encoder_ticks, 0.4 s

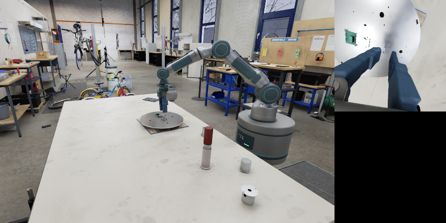R joints 29 45 75 5 63 -36, 610 -299 108, 0 9 -100, -8 99 9, 24. Torso joints 87. Base. Camera 1075 826 530, -37 -87 -33, -92 39 1
2378,2563,2897,2108,2763,1637,24,87,0,0,2048

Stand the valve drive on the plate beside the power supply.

2382,2573,2895,2114,2760,1629,24,87,0,0,2048
